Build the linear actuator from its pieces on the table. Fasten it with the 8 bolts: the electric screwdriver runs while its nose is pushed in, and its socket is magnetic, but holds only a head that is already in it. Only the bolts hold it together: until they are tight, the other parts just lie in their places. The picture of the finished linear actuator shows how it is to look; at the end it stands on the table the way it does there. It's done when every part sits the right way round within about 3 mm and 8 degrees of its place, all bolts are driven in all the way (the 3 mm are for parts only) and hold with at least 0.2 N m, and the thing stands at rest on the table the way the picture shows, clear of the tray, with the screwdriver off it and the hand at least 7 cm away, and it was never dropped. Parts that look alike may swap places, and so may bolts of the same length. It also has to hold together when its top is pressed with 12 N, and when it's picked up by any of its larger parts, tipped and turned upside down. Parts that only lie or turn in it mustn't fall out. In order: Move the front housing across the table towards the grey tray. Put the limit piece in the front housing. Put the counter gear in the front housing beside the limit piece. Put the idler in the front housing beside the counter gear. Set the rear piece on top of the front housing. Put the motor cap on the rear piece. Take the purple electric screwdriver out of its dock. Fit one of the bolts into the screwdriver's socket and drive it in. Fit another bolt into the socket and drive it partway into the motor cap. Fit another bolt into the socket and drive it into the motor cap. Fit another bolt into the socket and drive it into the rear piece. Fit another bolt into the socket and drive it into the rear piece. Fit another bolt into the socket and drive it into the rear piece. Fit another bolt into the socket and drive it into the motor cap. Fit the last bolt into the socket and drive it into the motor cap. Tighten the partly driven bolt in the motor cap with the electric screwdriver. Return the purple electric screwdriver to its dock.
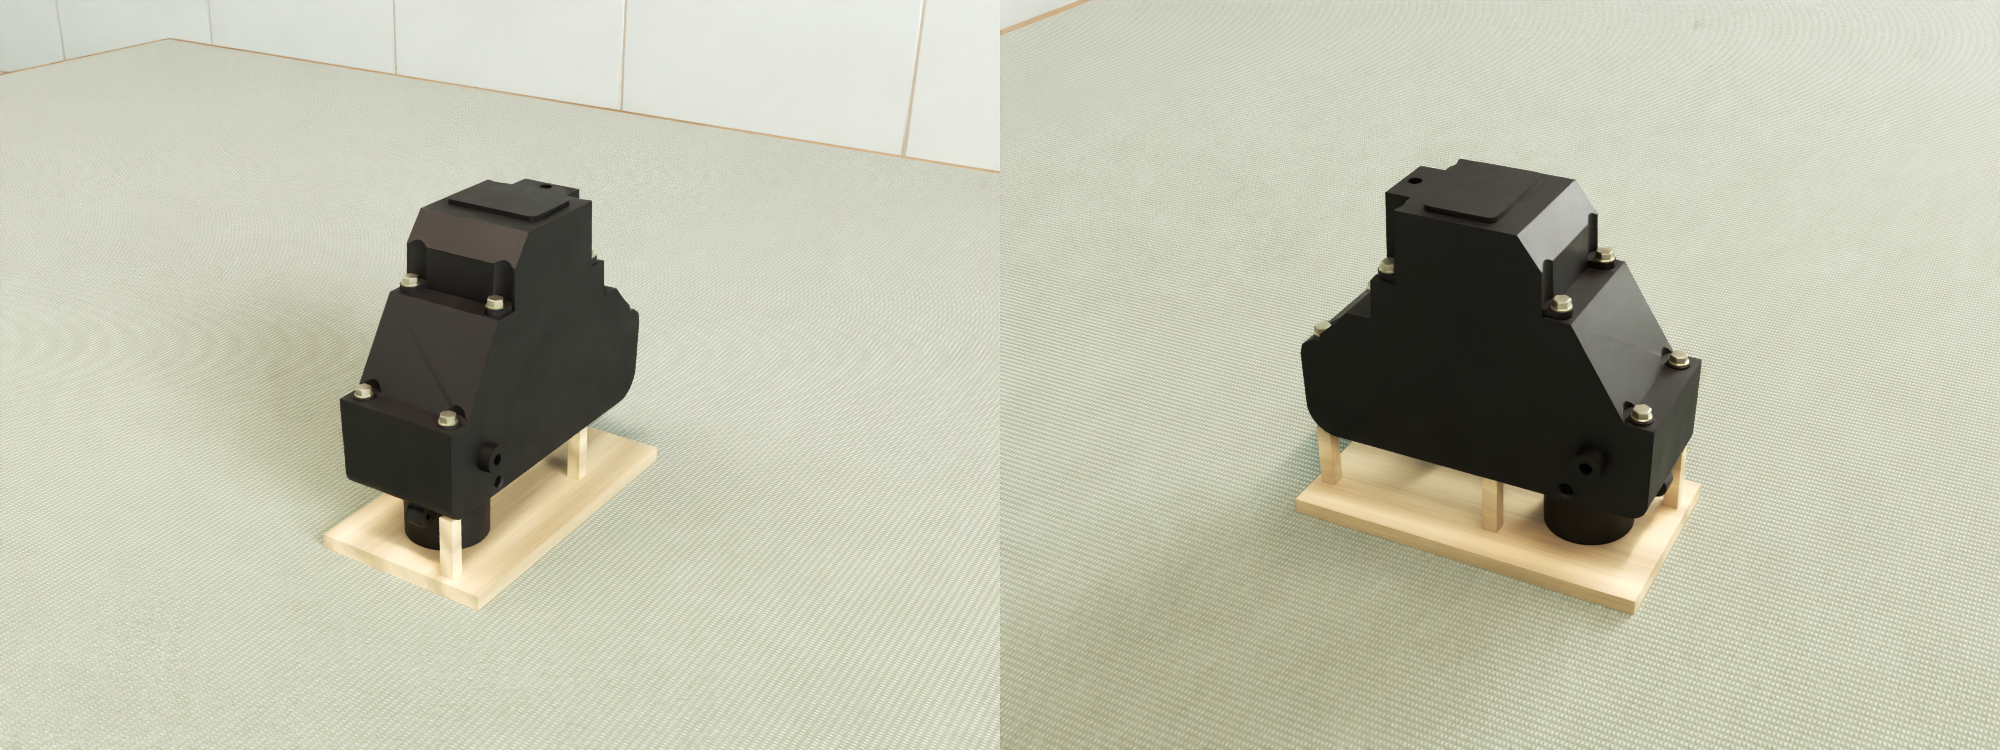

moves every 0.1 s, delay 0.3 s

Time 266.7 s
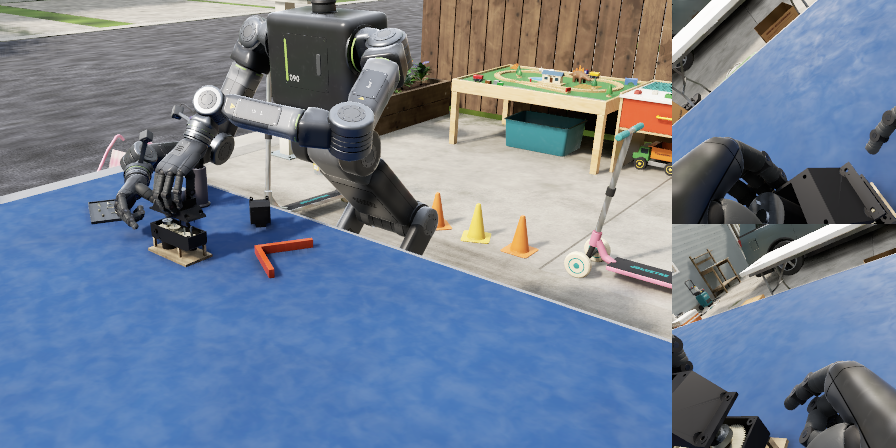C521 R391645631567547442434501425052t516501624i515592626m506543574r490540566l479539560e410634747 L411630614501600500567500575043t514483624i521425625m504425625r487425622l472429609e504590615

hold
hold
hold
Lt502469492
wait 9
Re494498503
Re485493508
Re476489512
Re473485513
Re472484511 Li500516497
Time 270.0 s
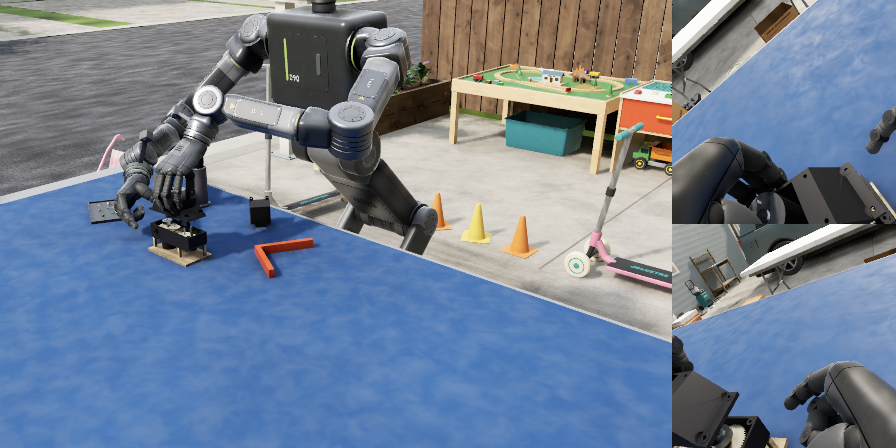C521 R391645631567547442434501425052t516501624i515592626m506543574r490540566l479539560e389620755 L411630614501600500567500575043t515483624i521425626m504425625r487425622l472429609e504590616

R511505491499501500500t499504500i500498500 L500504500
R511505492t500506500i500496500m500500497r500500498l500500498 L500503501
R510504493i500496500r500500497l500500497 L501502501
R509503494t500499500i500499500m500500501r500500501l500500501 L501500501
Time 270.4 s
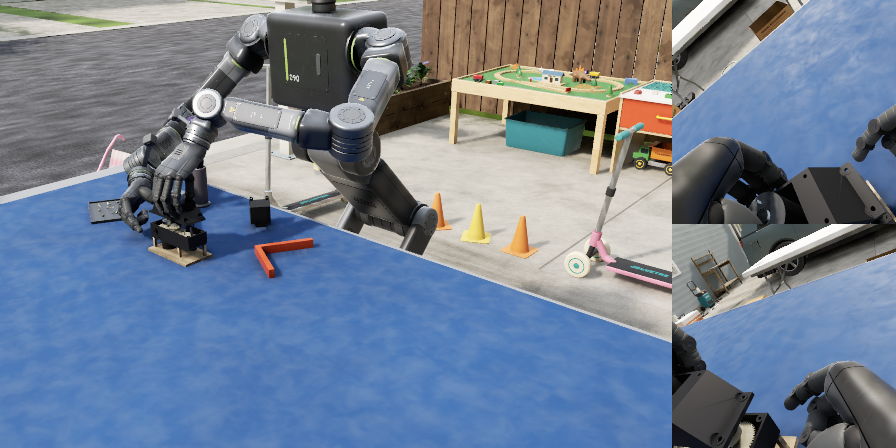C521 R395646628567547442434500424050t515502624i515592626m506543574r490540566l479539560e390621753 L411632614501600502567498574043t515483624i521425626m504425625r487425622l472429609e505591616

Rt500498500r500500502l500500502 L501499500
R503500499
hold
Lm500509498
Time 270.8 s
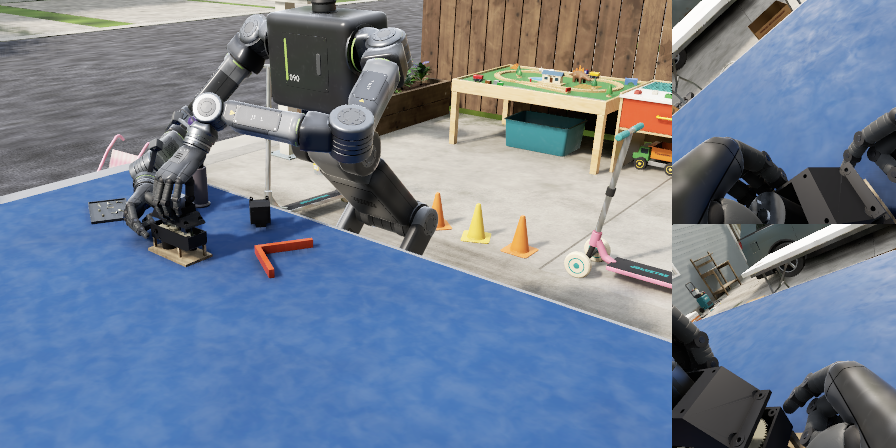C521 R398649625566546441434500425045t515506624i515588626m506543573r490540565l479539559e393623750 L411634614501600502568498574043t515483624i521425626m504425625r487425622l472429609e505592616

hold
Rt500503500i500498500 Li500517496
Rt500505500i500496500 L501498501
Rt500505500i500496500
Rt500505500i500495500
Rt500504500i500495500
Rt500504500i500495500
